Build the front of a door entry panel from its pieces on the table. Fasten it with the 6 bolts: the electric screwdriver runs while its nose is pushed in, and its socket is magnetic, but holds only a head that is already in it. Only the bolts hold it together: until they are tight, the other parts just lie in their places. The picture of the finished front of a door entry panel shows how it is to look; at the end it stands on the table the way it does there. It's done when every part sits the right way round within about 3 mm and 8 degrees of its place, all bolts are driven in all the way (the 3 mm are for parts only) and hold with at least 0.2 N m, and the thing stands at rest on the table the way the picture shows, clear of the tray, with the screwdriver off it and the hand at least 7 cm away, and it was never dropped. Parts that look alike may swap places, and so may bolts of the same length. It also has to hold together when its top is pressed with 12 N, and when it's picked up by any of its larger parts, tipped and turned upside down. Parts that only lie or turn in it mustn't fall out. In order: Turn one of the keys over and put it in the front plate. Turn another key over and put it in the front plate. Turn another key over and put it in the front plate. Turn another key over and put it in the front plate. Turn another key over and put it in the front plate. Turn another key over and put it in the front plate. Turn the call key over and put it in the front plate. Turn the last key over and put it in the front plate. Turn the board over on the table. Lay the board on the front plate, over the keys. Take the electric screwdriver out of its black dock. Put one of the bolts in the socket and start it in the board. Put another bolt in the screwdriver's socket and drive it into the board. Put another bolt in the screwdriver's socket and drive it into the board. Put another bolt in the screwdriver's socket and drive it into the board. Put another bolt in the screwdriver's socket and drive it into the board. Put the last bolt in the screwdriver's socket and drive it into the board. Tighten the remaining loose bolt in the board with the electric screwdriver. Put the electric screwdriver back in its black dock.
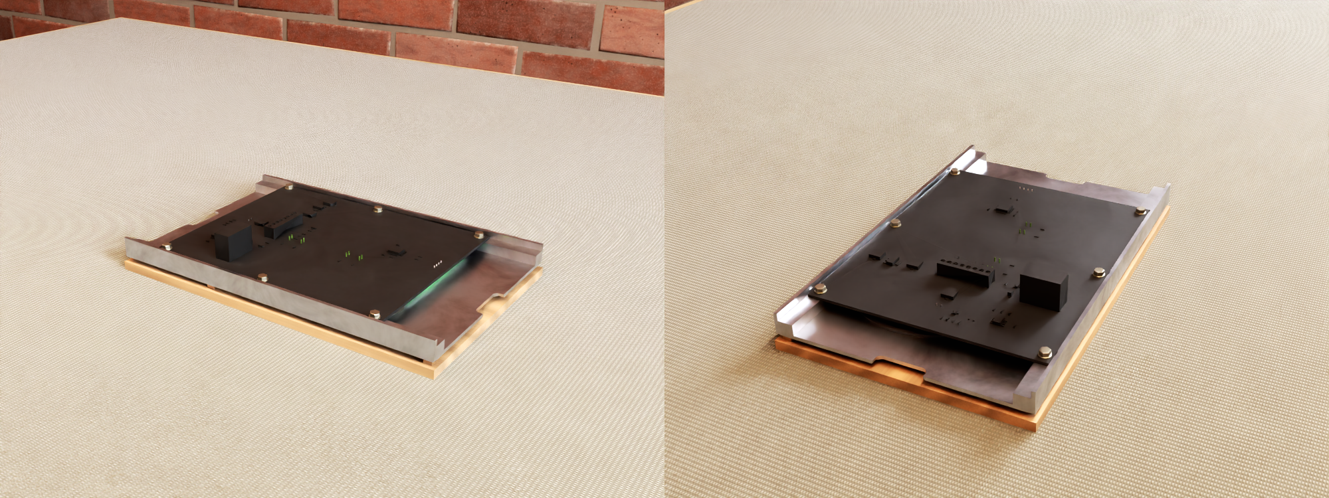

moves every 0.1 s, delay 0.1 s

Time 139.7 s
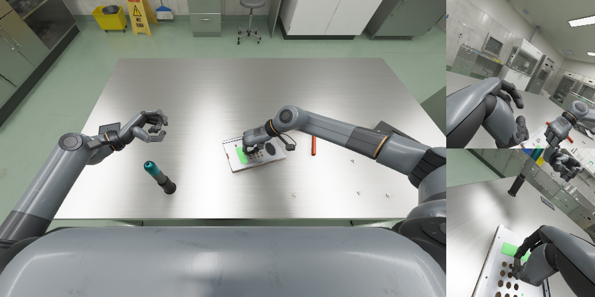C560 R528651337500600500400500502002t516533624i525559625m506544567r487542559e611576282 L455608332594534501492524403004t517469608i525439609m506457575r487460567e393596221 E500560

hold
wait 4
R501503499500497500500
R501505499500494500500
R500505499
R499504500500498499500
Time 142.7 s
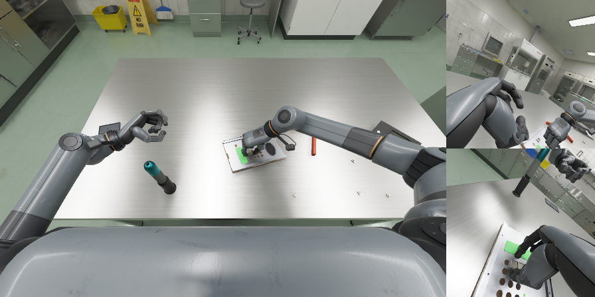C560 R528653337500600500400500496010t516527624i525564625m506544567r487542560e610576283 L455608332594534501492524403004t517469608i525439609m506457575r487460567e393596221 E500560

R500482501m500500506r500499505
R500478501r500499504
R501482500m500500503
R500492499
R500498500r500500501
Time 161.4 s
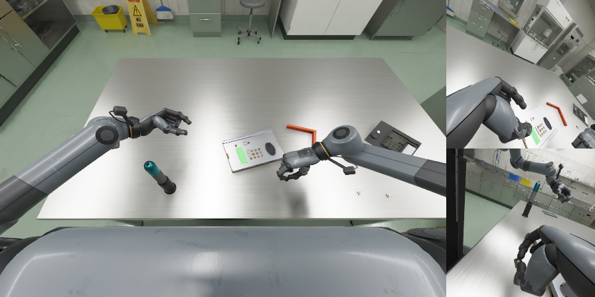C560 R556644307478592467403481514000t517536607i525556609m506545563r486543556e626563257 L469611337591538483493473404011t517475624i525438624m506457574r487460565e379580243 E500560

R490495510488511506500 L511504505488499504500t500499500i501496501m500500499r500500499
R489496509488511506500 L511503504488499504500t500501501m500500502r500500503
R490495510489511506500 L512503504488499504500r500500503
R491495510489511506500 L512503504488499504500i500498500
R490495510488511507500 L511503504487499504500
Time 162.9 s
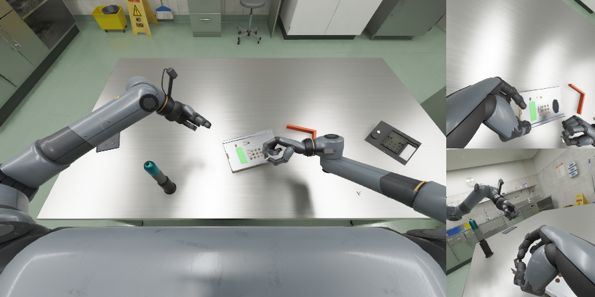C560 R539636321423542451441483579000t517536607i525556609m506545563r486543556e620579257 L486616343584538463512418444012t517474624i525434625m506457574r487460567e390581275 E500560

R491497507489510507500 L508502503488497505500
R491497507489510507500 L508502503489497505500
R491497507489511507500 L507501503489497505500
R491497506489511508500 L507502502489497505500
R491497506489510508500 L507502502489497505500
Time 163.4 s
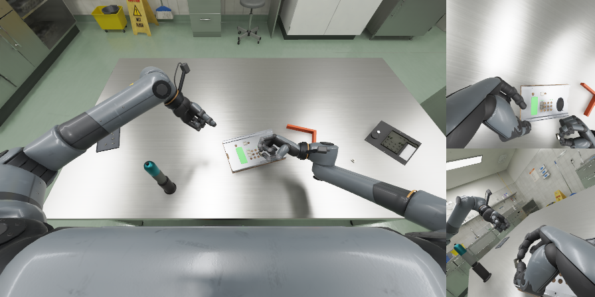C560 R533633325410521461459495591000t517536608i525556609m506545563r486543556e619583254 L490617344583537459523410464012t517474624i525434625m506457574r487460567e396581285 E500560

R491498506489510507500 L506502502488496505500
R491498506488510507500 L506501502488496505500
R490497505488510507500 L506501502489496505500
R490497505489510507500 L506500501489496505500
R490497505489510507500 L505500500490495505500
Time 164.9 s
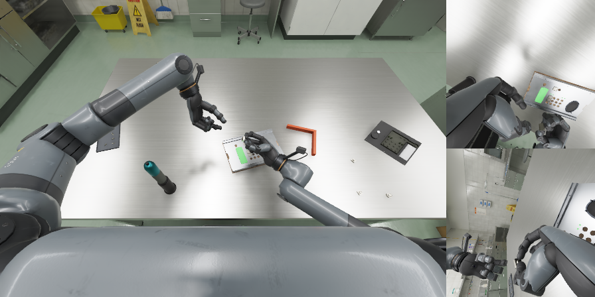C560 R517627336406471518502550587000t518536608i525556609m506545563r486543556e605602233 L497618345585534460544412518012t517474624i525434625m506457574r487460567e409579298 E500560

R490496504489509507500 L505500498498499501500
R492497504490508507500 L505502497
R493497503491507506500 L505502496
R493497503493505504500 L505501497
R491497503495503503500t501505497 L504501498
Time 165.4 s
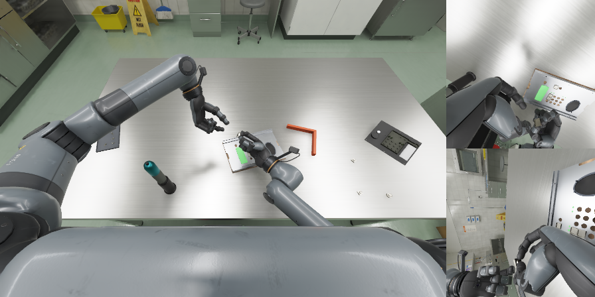C560 R513625338413466537506565576000t518536608i525556609m506545563r486543556e593609224 L500618344585534460544413520012t517474624i525434625m506457574r487460567e410578299 E500560

R490496505
R491496505499501500500
R494497503
hold
hold
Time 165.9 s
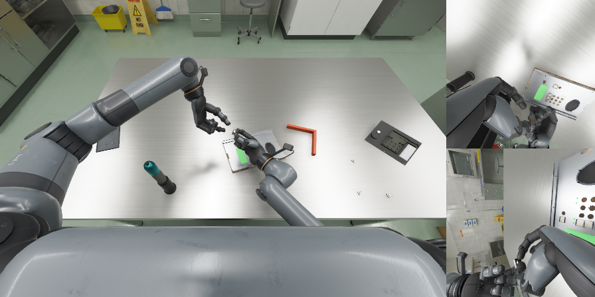C560 R509623340414466539507567574000t518536607i525556609m506545563r486543556e588612224 L500618343585534460544413520012t517474624i525434625m506457574r487460567e410579299 E500560

hold
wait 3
L502501499
L508503497
L512504495
L513505494
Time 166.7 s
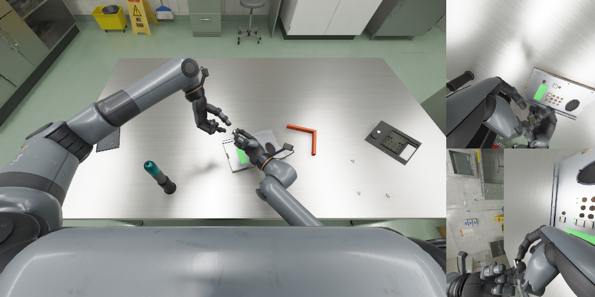C560 R509623340414466539507567574000t518536607i525556609m506545563r486543556e588611224 L503619342585534460544413520012t517474624i525434625m506457574r487460567e412579299 E500560

L511504495
Rt501505498 L507503496
L505502497
L505502497
L504501498
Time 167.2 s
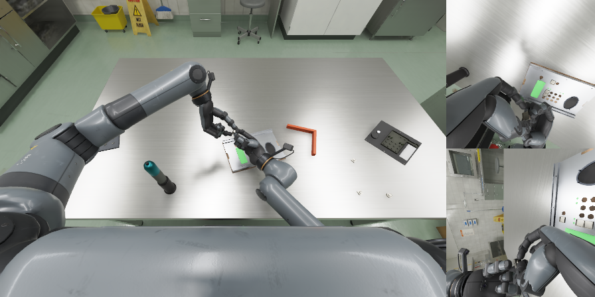C560 R510623340414466539507567574000t517536607i525556609m506545563r486543556e588611224 L507621340585534460545413520012t517474624i525434625m506457574r487460567e413581299 E500560

hold
hold
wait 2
Lt500497500i500501500
Lt500494500i500504500
Lt500494500
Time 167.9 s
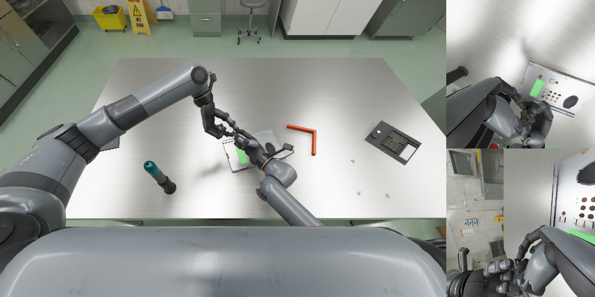C560 R509623340414466539507567574000t517536607i525556609m506545563r486543556e588611224 L508621340585534460544413520008t517471624i525436625m506457574r487460567e414581299 E500560

Lt500494500i500505500
Lt500497500i500505500
Lt500500499i500505500
Lt501495499i500503499r500500499
Lt501492498i500504498m500500497r500500497
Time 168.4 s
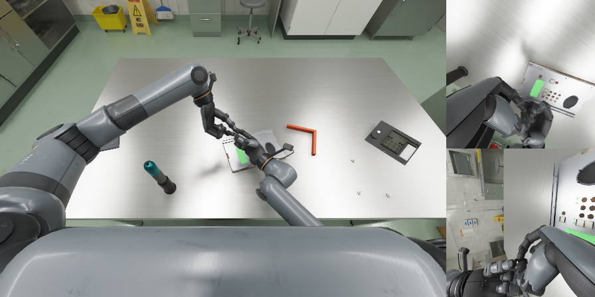C560 R510623340414466539507567574000t517536608i525556609m506545563r486543556e588611224 L508621340585534460545413520003t517468624i525440625m506457574r487460567e414581299 E500560

hold
Li500505498m500500497r500500497
Lm500500497r500500497
Lm500500497r500500497
Lm500500497
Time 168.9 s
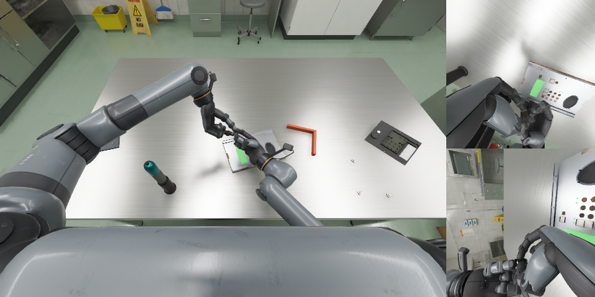C560 R509623340414466539507567574000t517536608i525556609m506545563r486543556e588611224 L508621340585534460544413520002t516467624i525440625m506456569r487459562e414581299 E500560

Lr500499498
Lm500499498
hold
Ri500495497
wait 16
Rt501503499i500497499
Rt501500500i500499500
Rt500499500i500501500
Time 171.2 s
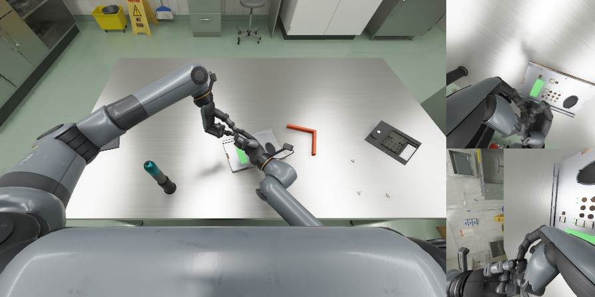C560 R509623340414466539507567574000t517536608i525556609m506545563r486543556e588611224 L508621340585534460544413520003t516467624i525440625m506455567r487459560e414581299 E500560

Rt500498500i500502500
Rt499497500i500503500
Rt500496500i501505500m500499504r500499503
Rm500499506r500499505
Ri500502500m500499507r500498506
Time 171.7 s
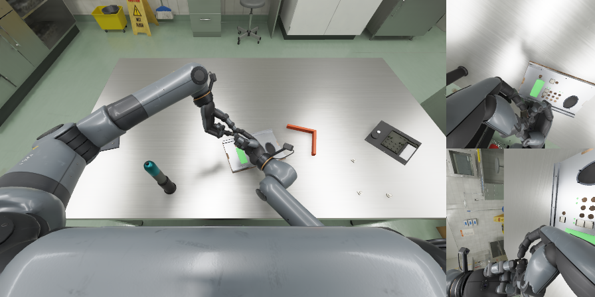C560 R509623340414466539507567574004t517532608i525561609m506544568r487541560e588611224 L508621340585534460545413520002t516466624i525440625m506455567r487459560e414581299 E500560

Rm500500505r500499505
hold
R501500499 Lt502493499
R504502498 L499500500
R507503497m500500501r500500501 L498499501
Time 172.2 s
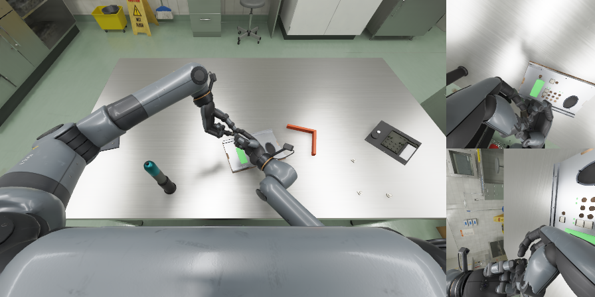C560 R510624340414466539507567574005t517531608i525561609m506544572r487541564e589611224 L508621340585534460544413520002t517466624i525439625m506455567r487459560e414581299 E500560

R509504495m500500502r500500502 L496498502t502494498
R515505495m500500502 L496500503503502500500
R524506495m500500502r500500502 L500505502508505502500
R532505495499503496500 L506511500513509504500
R538503495497507487500 L511515497517512505500
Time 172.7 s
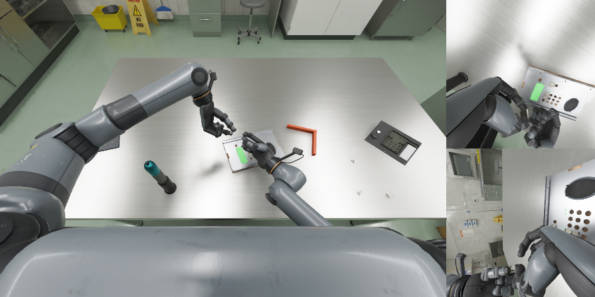C560 R521627337414468541510567573005t517531608i525561609m506544574r487541566e596606221 L507624341581541458548413507002t517466624i525439625m506455567r487459560e414580299 E500560

R541501495494511480500 L513516495520515506500
R542500496493513477500e487494470 L514517495521517506500
R543500497491513476500 L515518495520519507500
R545501497490513476500 L517517495519520508500
R548503497489513476500 L517516496519520508500
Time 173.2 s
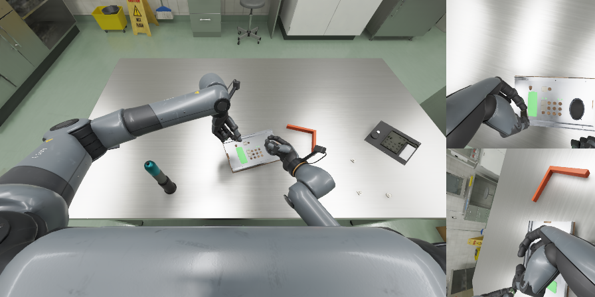C560 R545629336421511560552563557005t517531608i525561609m506544575r487541567e593602207 L514634338559566454552425459002t517466624i525439625m506455567r487459560e420580303 E500560

R550504497488513476500 L516515495518521507500
R550505498487512477500e510496504 L515514495516522507500
R550507499486511478500 L515513496515523507500
R551507500486509479500e520494515 L515513496514523506500
R551506499485508481500 L514513495513524506500e515494507
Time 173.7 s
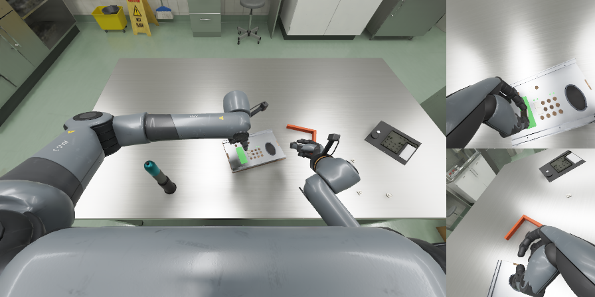C560 R575634335451558565586542528005t517531608i525561609m506544575r487541567e599599209 L522643336527587459531451418002t517466624i525439625m506455567r487459560e429578307 E500560

R551505498485506482500 L513511495513524505500
R551505499485505483500e522488519 L511509495512525505500
R550506499484503484500 L510508495511526504500
R550506500484501486500 L510506496510526503500
R550507500484500487500e520484519 L509506496509526502500
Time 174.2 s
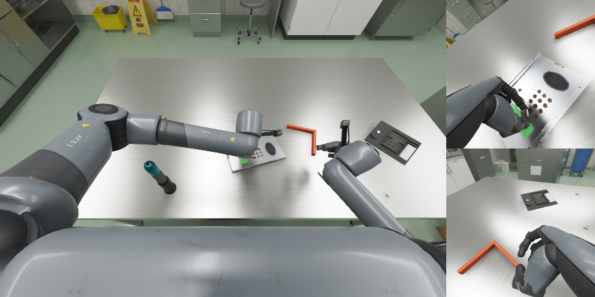C560 R601638334473583549596523515005t517531608i525561609m506544575r487541567e610592219 L526648334504595470495470405002t517466624i525439625m506455567r487459560e435575310 E500560

R550507499485498488500 L508505495509526501500
R551507498485495488500e518480515 L506503495509527499500e496492503
R550509497485493489500 L504502496508527498500
R549510495486490490500e515478511 L503500497508526498500
R549510495487488491500 L502499497508526497500
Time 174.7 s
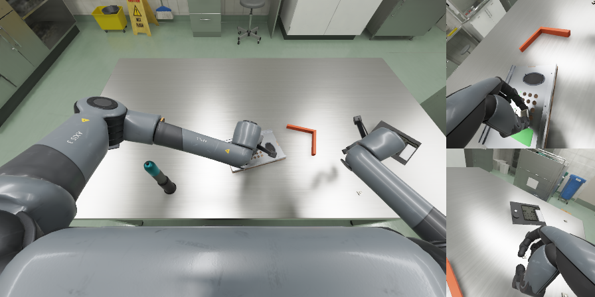C560 R629643332488597522597507521005t517531608i525561609m506544575r487541567e619582226 L529650333493599487448485416002t517466624i525439625m506455567r487459560e433571311 E500560

R547510495488486491500 L501499497507524496500
R541511496490485493500e510482508 L500499498505521495500
R532510497492486494500 L499499500504517495500t501495499
R524507498494488495500 L498499500503513496500
R517505499497490497500 L498501500502509497500
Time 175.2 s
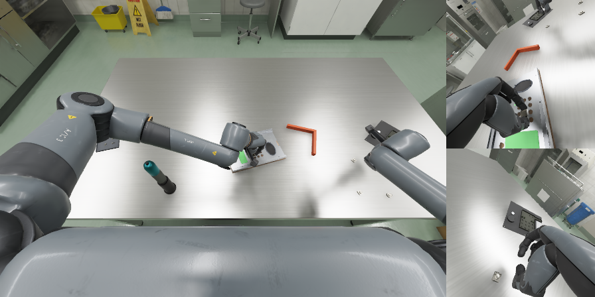C560 R650648329498600502589501545005t517531608i525561609m506544575r487541567e624573230 L529649333498600499420498440002t517466624i525439625m506455567r487459560e426569310 E500560

R512507498498494498500 L498505500501506498500i499507498
R507506498499497499500 L498507499e499499499
R503503500 Lt501494498i499506498
hold
L499500500
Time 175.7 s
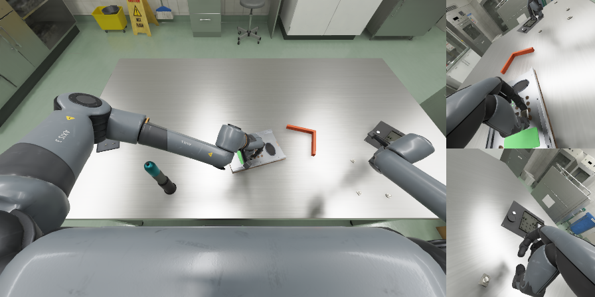C560 R653651329500600500586500551005t517531608i525561609m506544575r487541567e624573231 L529652333500600500417500444002t516466624i525440625m506455567r487459560e426569310 E500560

hold
hold
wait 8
Lt502494499
hold
hold
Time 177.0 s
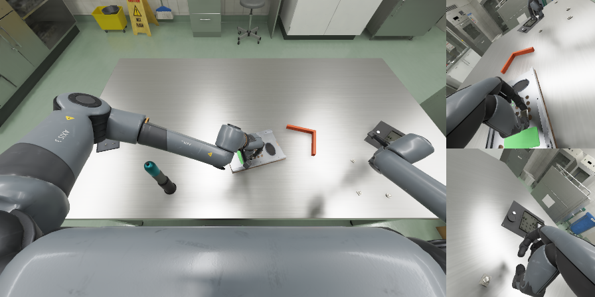C560 R653651329500600500586500550005t517531608i525561609m506544575r487541567e624573231 L529652333500600500417500444002t517467624i525440625m506455567r487459560e426569310 E500560

hold
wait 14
R499500500500502500500i500499500 L500501500500501500500
R494500500501511499500t500502499i500497499m500500499r500500499 L501504500500504500500
R487501501501520499500t501505498i500495497m500500497r500500497 L502507499500507500500
R481504503500526499500t501506498i500495497 L501506500500505500500
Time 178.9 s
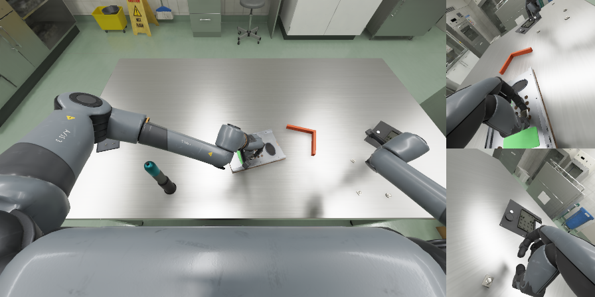C560 R651651329500600501593499536001t518533607i525558608m506544573r487541565e622577232 L529654333500600500414500448002t517467624i525440625m506455567r487459560e426569310 E500560

R477506504500528499500m500500497r500500497e490526521 L500504501
R477508503500526500500i500498500m500500497r500500497 L500502500
R481510502499522501500t499497502i500503503m500500503r500500503 L500502499
R487512501499516501500t499496502
R493513501499511501500m500500504
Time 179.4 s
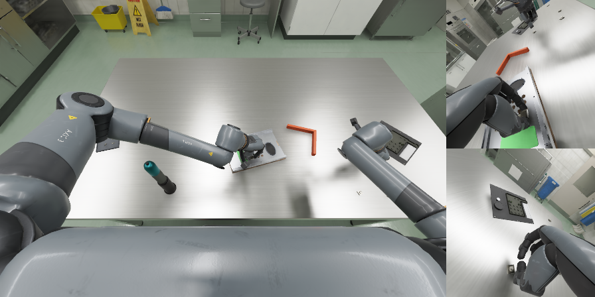C560 R640655330500600501600500494000t518535607i525558609m506544573r487540565e616589242 L529654333500600500414500450002t517466624i525440625m506455567r487459560e427569310 E500560

R497508500
R499503500i500501500
hold
hold
hold
Lt501496499i500503499
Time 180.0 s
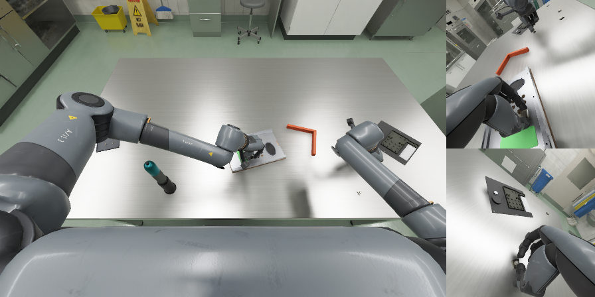C560 R640658331500600500599500489002t517533608i525559609m506544575r487541566e615591244 L529654333500600500414500450002t517466624i525439625m506455567r487459560e427569310 E500560

Lt500499500i500501500
Lt500501500i500499500
Lt500502500i500499500
Lt500503500i500498500
Lt500503500
Lt500503500i500498500
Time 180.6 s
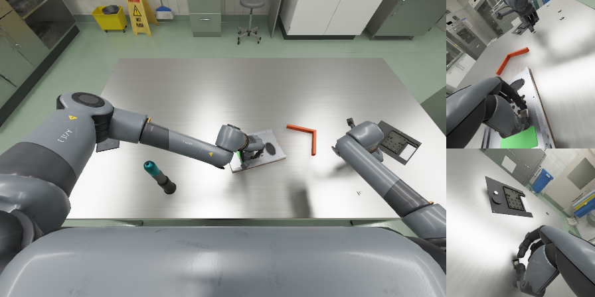C560 R640658331500600500599500489002t517533608i525559609m506544575r487541566e615591244 L529654333500600500414500450005t516468624i525437625m506455567r487459560e427569310 E500560

Lt500503500
hold
hold
L500499500t500504501i500497500
L500495500
L499491501t501505501
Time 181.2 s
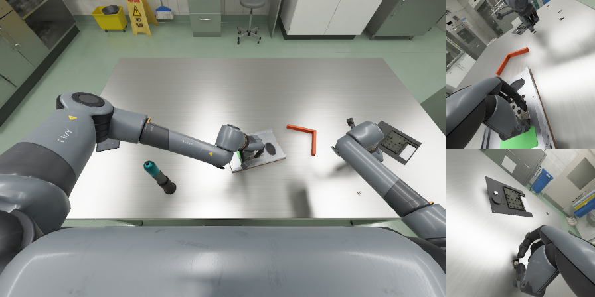C560 R640658330500600500599500489002t517533608i525559609m506544575r487541566e615591244 L529653333500600500414500450011t517473624i525434625m506455567r487459560e427569310 E500560

L499487501t501504500i500501500m500500501r500500501
L500483501t500501499m500501504r500501504
L501480500t500499499m500500505r500501505
L500482500m500500505r500501505
L500490500m500500504
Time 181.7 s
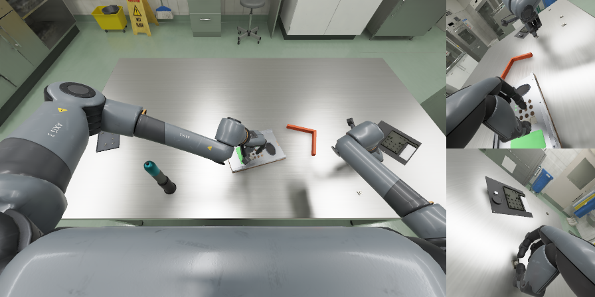C560 R640658331500600500599500489002t517533608i525559609m506544575r487541566e615591244 L529644333500600500414500450012t517474623i525435625m506456572r487460565e425563312 E500560

L500497500
Lm500500502r500500501
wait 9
R500501500
R500502500
R500503500
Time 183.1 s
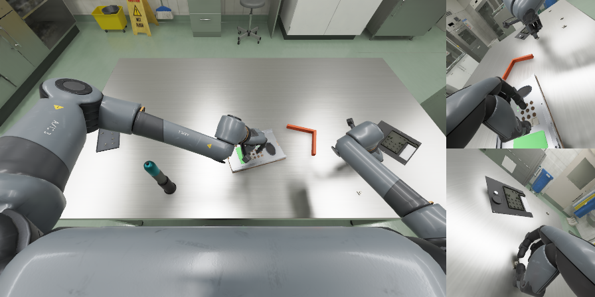C560 R640658331500600500599500489002t517533608i525559609m506544575r487541566e615591244 L529644333500600500414500450012t517474623i525435625m506456575r487460567e425562312 E500560

R500504500
R500504500
R500503500
R500502499
R500502499
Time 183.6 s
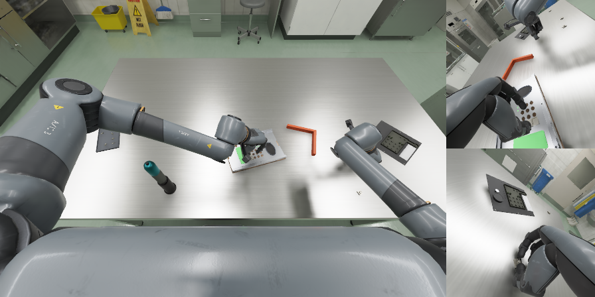C560 R640660330500600500599500489002t517533608i525559609m506544575r487541566e614592244 L529644333500600500414500450012t517474623i525435625m506456575r487460567e425562312 E500560

R500502499
R500500500
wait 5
Rt500501500i500499500
Rt500505500i500495500
hold
Rt500504500i500495500
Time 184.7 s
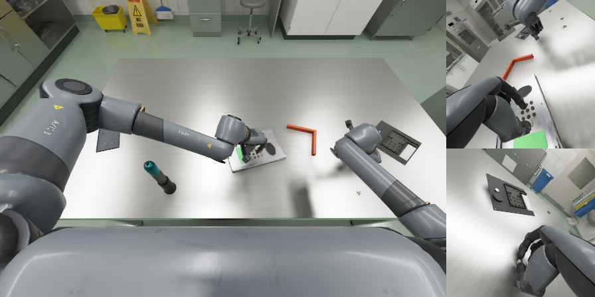C560 R640660330500600500599500489000t517536607i525557609m506544575r487541566e614592244 L529644333500600500414500450012t517474623i525435625m506456575r487460567e425562312 E500560

Rt500500499i500498498
Rt501502498i500496497m500500498r500500499
Rt501503498m500500497r500500497
Rt501505498i500495498m500500497
Rt501506498m500500497r500500497
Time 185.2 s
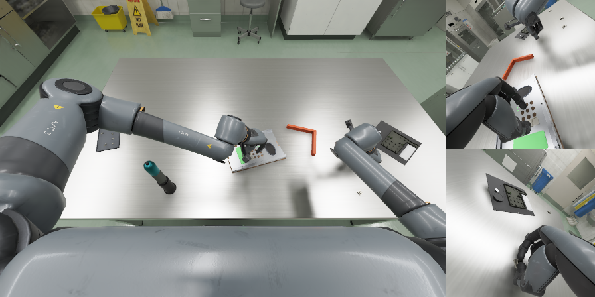C560 R640660330500600500599500489000t517536607i525556609m506544572r487541564e614592244 L529644333500600500414500450012t517474623i525435625m506456575r487460567e425562312 E500560

Ri500495497m500500497r500500497
Rm500500497
Rm500500497r500500497
Rm500500497
Rm500500497r500501497
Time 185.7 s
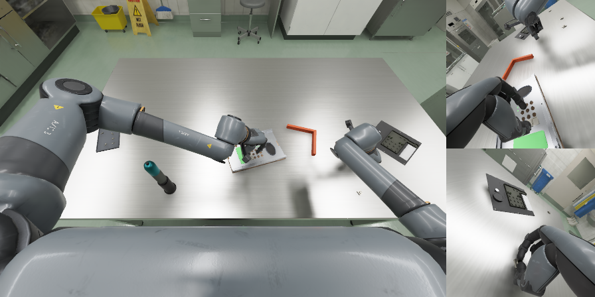C560 R640660330500600500599500489000t517536608i525556609m506544568r487541560e614592244 L529644333500600500414500450012t517474623i525435625m506456575r487460567e425562312 E500560

Rm500500497
Rr500501498
Rm500501498r500501498
hold
hold
hold
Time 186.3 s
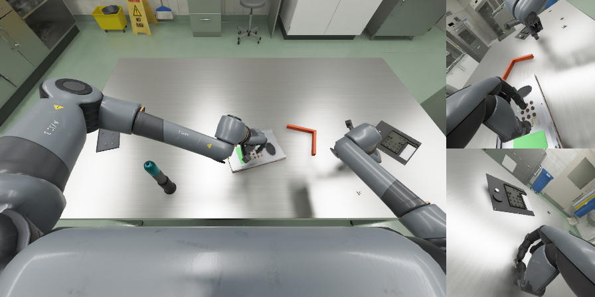C560 R640660330500600500599500489000t517536608i525556609m506545563r486542556e614592244 L529644333500600500414500450012t517474623i525435625m506456575r487460567e425562312 E500560

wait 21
R500499500 L500499500500499500500
R500497500 L502497500499497501500
R499493500 L503496500498494501500
R496487499 L503496501497490501500
R492483499501500500500 L502498501497487502500
R487483499503500500500 L502499501496485502500
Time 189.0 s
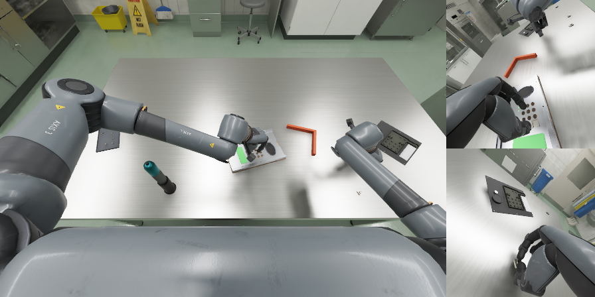C560 R638656330500600500599500489000t517536608i525556609m506545563r486542556e615591243 L530643333498600496420497440012t517474623i525435625m506456575r487460567e427563312 E500560

R482486499505500501500 L503499501495484502500
R478489498509499503500 L502499501495483502500
R475491498512499503500 L502499501495483502500e509503501
R475492497512498504500 L501499501495483501500
R475492498512497504500e498500478 L501498502495483500500
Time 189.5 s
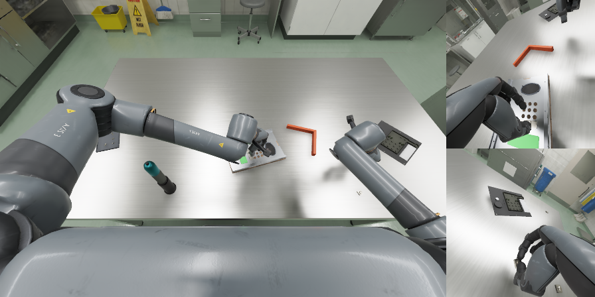C560 R627650330496599516599505491000t517536608i525556609m506545563r486542556e614592233 L531642333497599486443487419011t517474623i525435625m506456575r487460567e431566312 E500560

R474493498513497505500 L500499502495483500500
R473493498513497505500t502506497 L499498503494483501500
R472493498512496505500 L498497502494483500500
R472494499511496506500e494500481 L498497501494483499500e503502499
R471495499511495507500 L498498502494483499500
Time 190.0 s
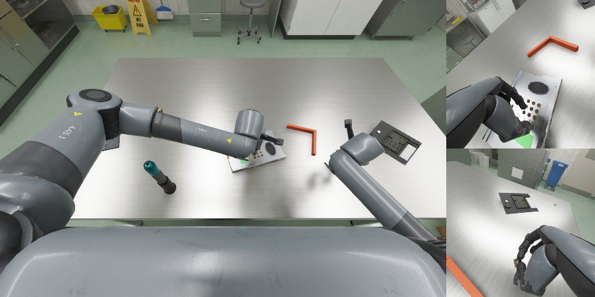C560 R612645329485592537599516500000t517536608i525556609m506545563r486542556e611592222 L531641334504597476471478407011t517474623i525435625m506456575r487460567e433569312 E500560

R471495499511495507500 L497498503494483499500
R471495499511495507500 L496498502494483499500
R471495501511494507500e493501484 L495497502493484498500
R471495501510494508500 L495496502493484498500
R471495501510494508500 L494496503493484498500
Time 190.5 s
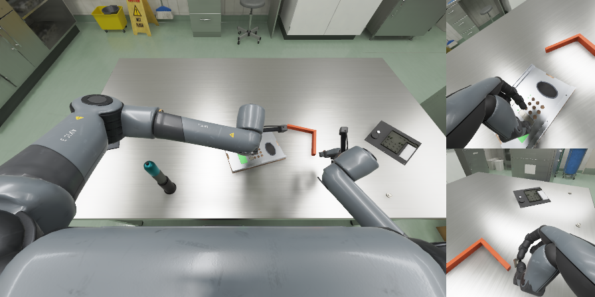C560 R594642330468578553595528515000t517536608i525556609m506545563r486542556e607593213 L530639335518592466503465406011t517474623i525435625m506456575r487460567e433572311 E500560

R471495501509494509500 L494496503493484497500e495501498
R470494501509493509500 L493496503492484497500
R471495501508493509500e493501490 L492496503492484497500
R472496501508494509500 L492496504492484496500
R472496501508494510500e494502493 L492495504492485496500
